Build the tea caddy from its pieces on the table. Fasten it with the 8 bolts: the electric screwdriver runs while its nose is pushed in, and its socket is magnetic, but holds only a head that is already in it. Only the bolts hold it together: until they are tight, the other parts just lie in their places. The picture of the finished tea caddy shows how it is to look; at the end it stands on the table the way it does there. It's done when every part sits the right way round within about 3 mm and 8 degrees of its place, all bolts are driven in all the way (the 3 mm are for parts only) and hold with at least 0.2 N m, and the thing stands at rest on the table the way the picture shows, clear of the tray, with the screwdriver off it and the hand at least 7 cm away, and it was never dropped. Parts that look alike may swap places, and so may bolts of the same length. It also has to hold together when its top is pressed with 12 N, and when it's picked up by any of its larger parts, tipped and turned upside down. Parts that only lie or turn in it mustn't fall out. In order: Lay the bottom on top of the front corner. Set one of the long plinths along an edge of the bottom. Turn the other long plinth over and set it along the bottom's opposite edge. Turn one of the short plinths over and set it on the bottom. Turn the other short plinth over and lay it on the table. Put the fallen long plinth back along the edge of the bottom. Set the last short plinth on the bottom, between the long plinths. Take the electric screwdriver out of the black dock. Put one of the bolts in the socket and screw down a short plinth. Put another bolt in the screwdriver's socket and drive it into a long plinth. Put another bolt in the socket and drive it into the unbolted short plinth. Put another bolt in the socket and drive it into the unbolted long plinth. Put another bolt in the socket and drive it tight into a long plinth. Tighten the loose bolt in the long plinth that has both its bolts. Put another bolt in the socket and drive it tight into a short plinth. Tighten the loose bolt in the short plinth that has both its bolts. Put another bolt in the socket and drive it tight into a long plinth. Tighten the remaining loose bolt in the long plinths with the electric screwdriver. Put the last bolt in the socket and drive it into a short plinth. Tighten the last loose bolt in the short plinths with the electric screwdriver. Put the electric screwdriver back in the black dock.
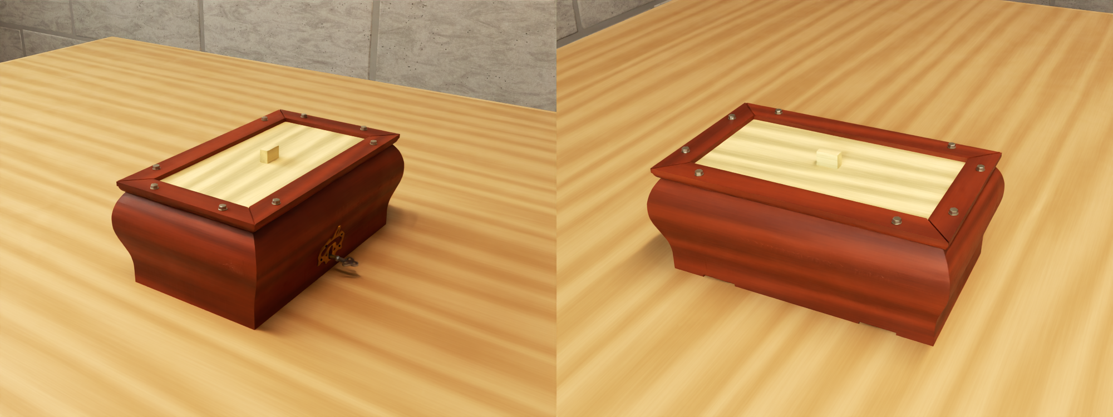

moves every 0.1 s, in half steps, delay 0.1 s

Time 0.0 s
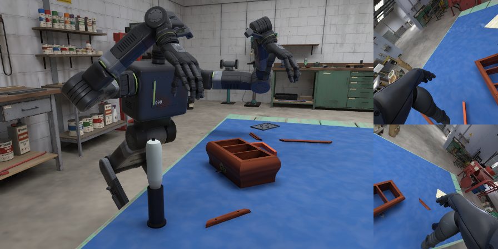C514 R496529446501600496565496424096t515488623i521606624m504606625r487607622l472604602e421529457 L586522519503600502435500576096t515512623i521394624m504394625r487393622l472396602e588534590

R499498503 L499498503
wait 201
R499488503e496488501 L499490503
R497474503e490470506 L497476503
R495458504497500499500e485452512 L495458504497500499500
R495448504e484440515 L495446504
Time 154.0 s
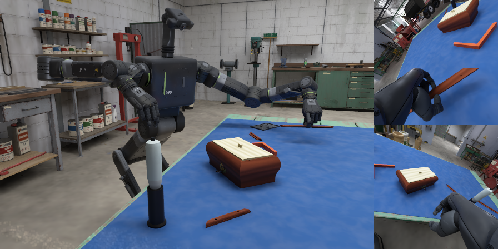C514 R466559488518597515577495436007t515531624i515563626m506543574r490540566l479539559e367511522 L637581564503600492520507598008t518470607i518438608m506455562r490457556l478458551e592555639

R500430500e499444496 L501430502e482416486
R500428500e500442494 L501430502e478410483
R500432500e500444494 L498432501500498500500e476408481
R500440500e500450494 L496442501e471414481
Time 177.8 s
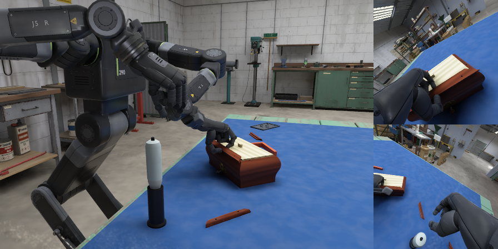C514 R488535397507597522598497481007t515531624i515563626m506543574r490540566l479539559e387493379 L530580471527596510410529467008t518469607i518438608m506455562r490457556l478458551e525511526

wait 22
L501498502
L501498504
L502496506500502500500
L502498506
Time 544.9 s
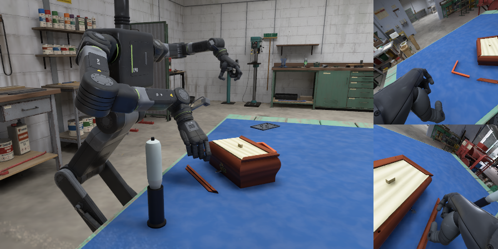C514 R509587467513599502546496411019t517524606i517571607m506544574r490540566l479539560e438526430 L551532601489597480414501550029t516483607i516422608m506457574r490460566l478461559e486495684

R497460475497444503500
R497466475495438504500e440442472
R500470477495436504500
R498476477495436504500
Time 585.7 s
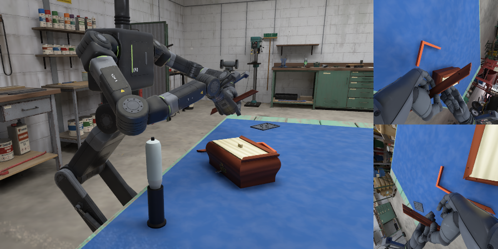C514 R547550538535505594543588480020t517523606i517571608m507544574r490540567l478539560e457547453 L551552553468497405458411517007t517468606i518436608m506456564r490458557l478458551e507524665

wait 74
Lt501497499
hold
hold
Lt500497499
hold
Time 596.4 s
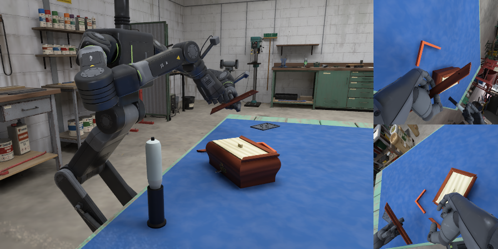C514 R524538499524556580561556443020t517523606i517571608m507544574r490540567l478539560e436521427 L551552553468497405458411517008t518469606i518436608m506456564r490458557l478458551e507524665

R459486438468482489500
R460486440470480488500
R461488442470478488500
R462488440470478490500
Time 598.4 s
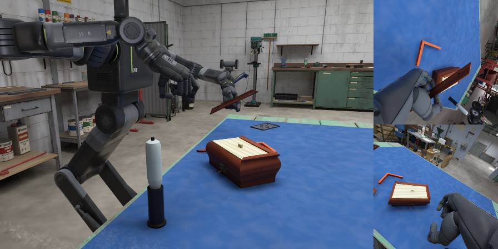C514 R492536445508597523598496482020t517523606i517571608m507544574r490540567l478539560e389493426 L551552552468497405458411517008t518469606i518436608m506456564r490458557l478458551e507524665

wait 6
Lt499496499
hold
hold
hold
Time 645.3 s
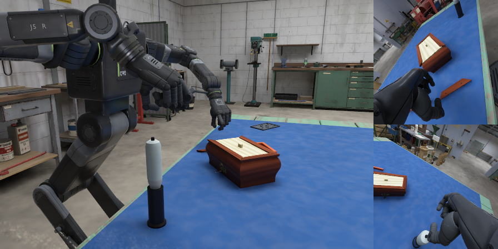C514 R486536400509597522598496480020t517523606i517571608m507544574r490540567l479539560e384494384 L529582542504600500469502595019t517477606i517429608m506457574r490460566l479461560e499505632

L479562474495500498500
L479566474495500498500
L481558479496500500500
L487546488496500500500
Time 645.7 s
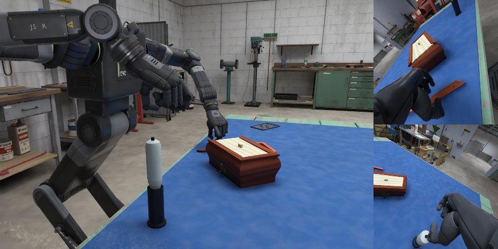C514 R486536400509597522598496480020t517523606i517571608m507544574r490540567l479539560e384494384 L525594537505600497469505595019t517477606i517429608m506457574r490460566l479461560e503511628

L493530494
L499516498
L502506499
hold
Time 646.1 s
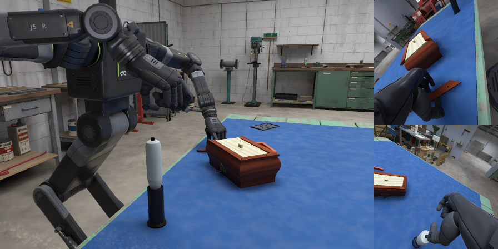C514 R486536400509597522598496480020t517523606i517571608m507544574r490540567l479539560e384494384 L524599536505600495469506595019t517477606i517429608m506457574r490460566l479461560e504514626

hold
hold
L501500502
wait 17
L502502499
L502504499e507498495
L502508499
L504508500
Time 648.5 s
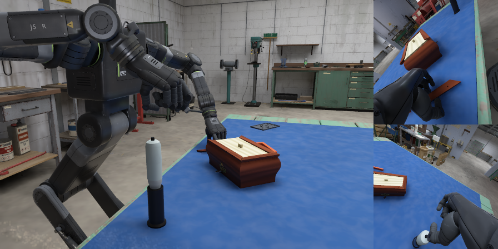C514 R486536400509597522598496480020t517523606i517571608m507544574r490540567l479539560e384494384 L524600536505600495469506595019t517477606i517429608m506457574r490460566l479461560e505514626

L503510501
L503512501
L503512501
L503512501
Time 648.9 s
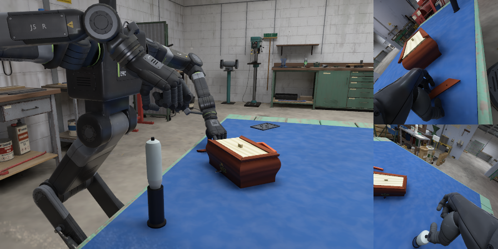C514 R486536400509597522598496480020t516523606i517571608m507544574r490540567l479539560e384494384 L525602536505600495469506595019t517477606i517429608m506457574r490460566l479461560e505515625

L500500500
L502498499
hold
hold
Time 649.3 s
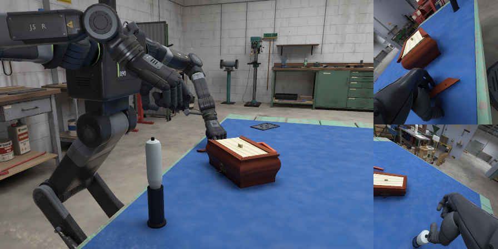C514 R486536400509597522598496480020t517523606i517571608m507544574r490540567l479539560e384494384 L525602536505600495469506595019t517477606i517429608m506457574r490460566l479461560e505515625

hold
hold
hold
hold
hold
hold
hold
hold
Lt500500501
hold
hold
hold
Lt500501500
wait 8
Lt500499500i500502500
Lt501496500i501505500
Li501505500
Lt501496500i501505500
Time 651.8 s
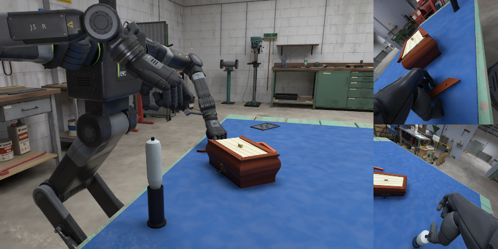C514 R486536400509597522598496480020t517523606i517571608m507544574r490540567l479539560e384494384 L525602536505600495469506595016t517475606i517432608m506457574r490460566l479461560e505515625

Li500505500
Lt500498500i500505500
Lt500498500i501505500
Lt500497500i501505500
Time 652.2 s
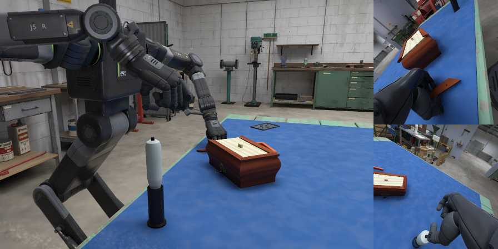C514 R486536400509597522598496480020t517523606i517571608m507544574r490540567l479539560e384494384 L525602536505600495469506595010t518472606i518437608m506457574r490460566l479461560e505515625

Lt500500499i500502499
Lt500497498i500503497m500500498r500500498l500500498
Lt500496498i500504497m500500497r500500497
Lt500495499i501505498m500500497r500500497l500500497
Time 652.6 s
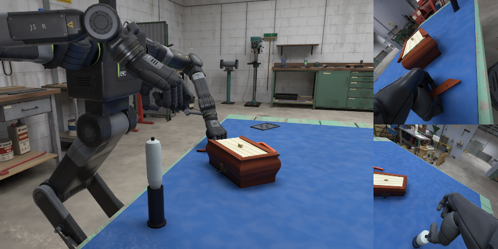C514 R486536400509597522598496480020t517523606i517571608m507544574r490540567l479539560e384494384 L525602536505600495469506595008t518471606i518439608m506457573r490460565l479461558e505515625

Lm500500497r500500497
Lt500497499m500500497r500500497l501500498
Lm500500497r500500497l501499498
Lm500500497r500500497l500500498
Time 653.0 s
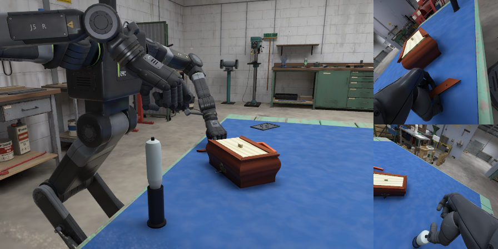C514 R486536400509597522598496480020t517523606i517571608m507544574r490540567l479539560e384494384 L525602536505600495469506595007t518470606i518438608m506457568r490460561l480460555e505515625

Lm500500497l500500498
Lm500500497r500499497l500500498
Lm500500497l500499498
Lm500499498
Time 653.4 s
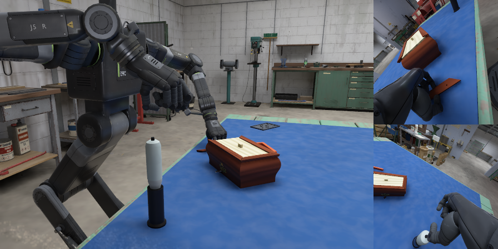C514 R486536400509597522598496480020t517523606i517571608m507544574r490540567l479539560e384494384 L525602536505600495469506595007t518470607i518438608m506457564r490459558l479460553e505515625

Lr500499499l500499499
Lm500499499l500499499
Lm500499499r500499499
Lr499499499l500499499
Lr499499499
hold
Lr500499500
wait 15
L501494502
L501488502
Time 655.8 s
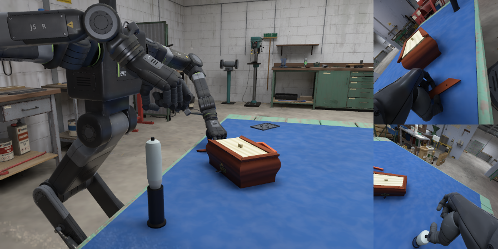C514 R486536400509597522598496480020t517523606i517571608m507544574r490540567l479539560e384494384 L525602536505600495469506595008t518470607i518438608m506455563r490457556l478458551e505515625

L500478500
L500470500
L500462500
L501460502
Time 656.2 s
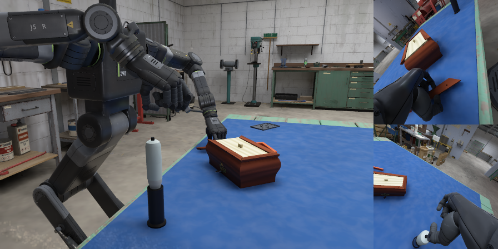C514 R486536400509597522598496480020t517523606i517571608m507544574r490540567l479539560e384494384 L525597536505600495469506595008t518470607i518438608m506455563r490457556l478458551e504512627

L503464501
L503474501
L500486500
hold
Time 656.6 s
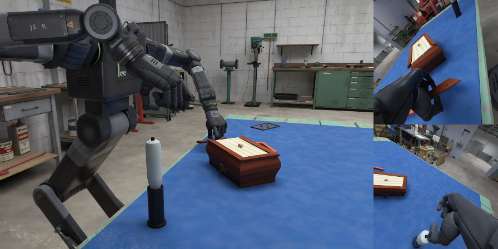C514 R486536400509597522598496480020t517523606i517571608m507544574r490540567l479539560e384494384 L525591536505600495469506595008t518470607i518438608m506455563r490457556l478458551e503509628

hold
hold
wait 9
Lt501497498
hold
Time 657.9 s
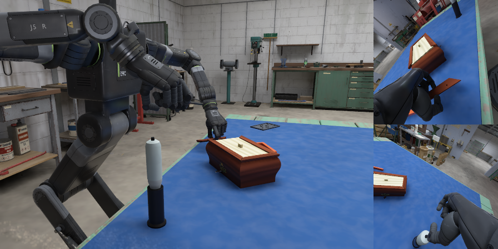C514 R486536400509597522598496480020t517523606i517571608m507544574r490540567l479539560e384494384 L525591536505600495469506595008t518470607i518438608m506455563r490457556l478458551e503509628

hold
hold
hold
Lt499498498
hold
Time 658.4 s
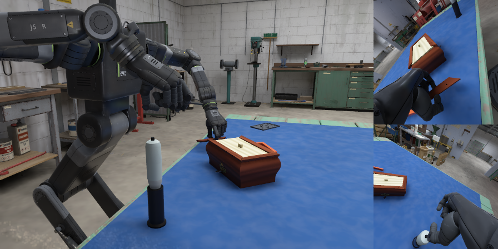C514 R486536400509597522598496480020t517523606i517571608m507544574r490540567l479539560e384494384 L525591536505600495469506595008t519469606i518438608m506455563r490457556l478458551e503509628

hold
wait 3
L501496497
L504490494
L506476487
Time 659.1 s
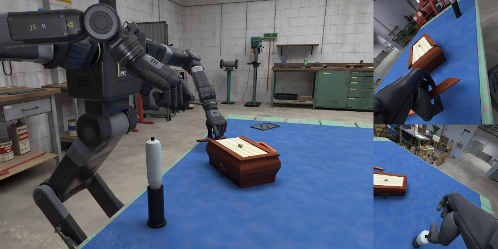C514 R486536400509597522598496480020t517523606i517571608m507544574r490540567l479539560e384494384 L525590536505600495469506595008t518469606i518438608m506455563r490457556l478458551e503509628

L507460478497500499500
L508442469496498500500
L511430462493498498500
L514430452490498497500
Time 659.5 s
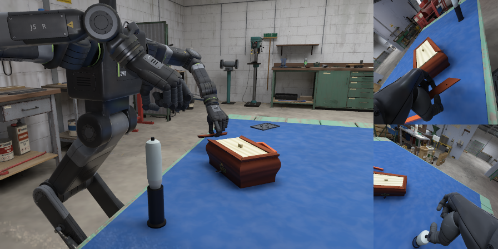C514 R486536400509597522598496480020t517523606i517571608m507544574r490540567l479539560e384494384 L526581531506600493468508594008t518469606i518438608m506455563r490457556l478458551e504507628

L515436445488498496500
L517452438483498496500
L518472435480498493500
L516490436480498493500
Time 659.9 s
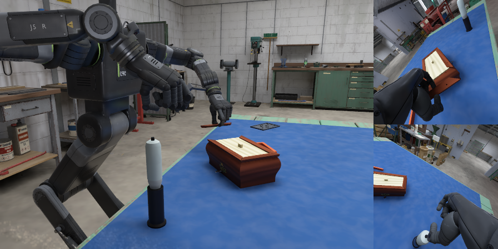C514 R486536400509597522598496480020t517523606i517571608m507544574r490540567l479539560e384494384 L529570519509598484467518593008t518469606i518438608m506455563r490457556l478458551e509509623

L516504442483498494500t499498499e526530468
L514510454485498495500i501506497
L511510468490498495500
L506506483
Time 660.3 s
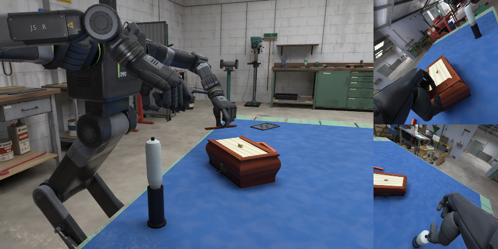C514 R486536400509597522598496480020t517523606i517571608m507544574r490540567l479539560e384495384 L533571508513595473467530590008t518469606i518438608m506455563r490457556l478458551e513515618

hold
L503500501
L501500502498500501500
hold
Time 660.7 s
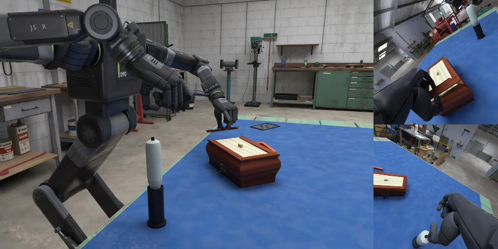C514 R486536400509597522598496480020t517523606i517571608m507544574r490540567l479539560e384495384 L533571506514595472467531589008t518469606i518438608m506455563r490457556l478458551e513516617

hold
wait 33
L502502499
L504508499501498497500
L506516498500498496500
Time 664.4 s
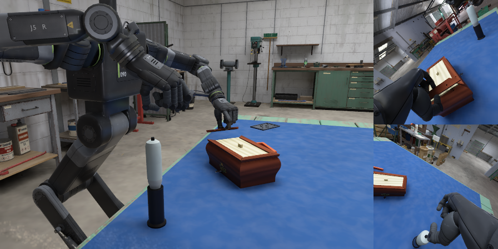C514 R486536400509597522598496480020t517523606i517571608m507544574r490540567l479539560e384495384 L533572506514595471467532589008t518469606i518438608m506455562r490457556l478458551e513517617

L505520496
L503520497499498498500
L502514499499498498500
L501508504
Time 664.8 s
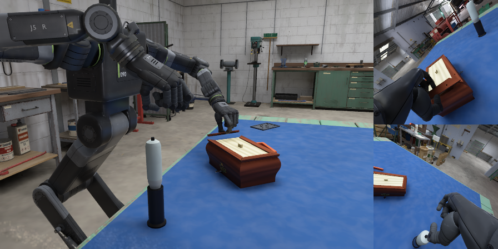C514 R486536400509597522598496480020t517523606i517571608m507544574r490540567l479539560e384495384 L534576506516595472466532588008t518469606i518438608m506455563r490457556l478458551e513520616

L501502502
hold
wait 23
L500500500
L500502500500502500500
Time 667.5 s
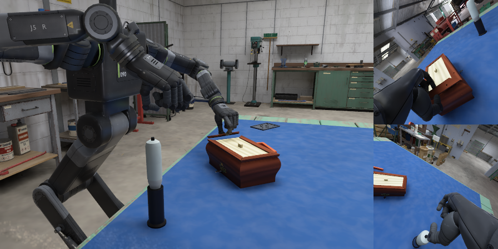C514 R486536400509597522598496480020t517523606i517571608m507544574r490540567l479539560e384495384 L534577506517594472466533588008t518469606i518438608m506455562r490457556l478458551e513520616

L502504499
L502506499
L499510498498500501500
L499510498
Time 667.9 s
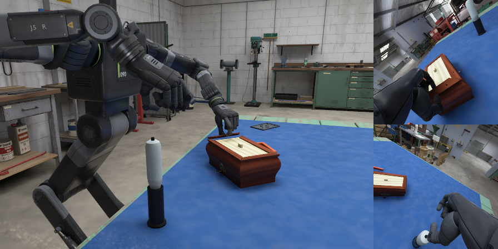C514 R486536400509597522598496480020t517523606i517571608m507544574r490540567l479539560e384495384 L534578505517594471467533588008t518469606i518438608m506455562r490457556l478458551e513521616

L499510498
L502508499
L503508501
L501508502
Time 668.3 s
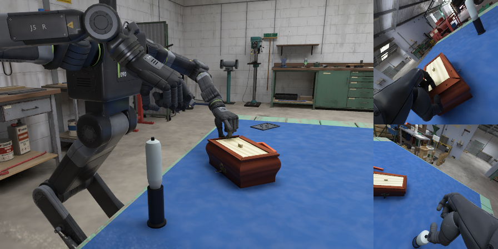C514 R486536400509597522598496480020t517523606i517571608m507544574r490540567l479539560e384495384 L534580505516594471467533588008t518469606i518438608m506455562r490457556l478458551e513522615

L499508503
L501498502
hold
Li501506498
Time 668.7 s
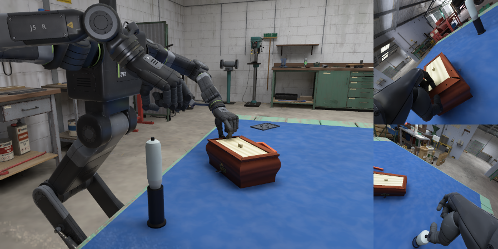C514 R486536400509597522598496480020t517523606i517571608m507544574r490540567l479539560e384495384 L534580505516594471467533588008t518469606i518438608m506455562r490457556l478458551e513522615

hold
hold
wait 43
L501500497500502500500
hold
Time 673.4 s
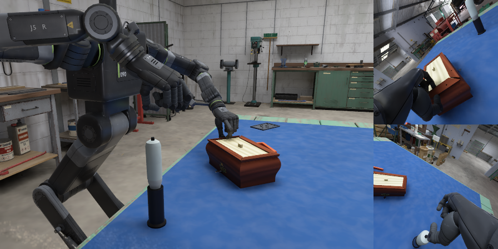C514 R486536400509597522598496480020t517523606i517571608m507544574r490540567l479539560e384495384 L534580505516594471467533588008t518469606i518438608m506455562r490457556l478458551e513522615

hold
hold
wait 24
Li501504499
Lt500499500i500501500
